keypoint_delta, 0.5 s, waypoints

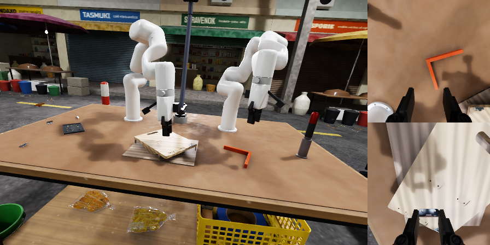R -55 274 707, 8 100 -3, 17 1 98, 31. L 332 201 735, 0 100 0, -70 0 -71, 46. Camera 391, 2 32 95, 100 -7 0

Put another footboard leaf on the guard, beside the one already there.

R564523470486502518520498477 L499500501502500498502500498
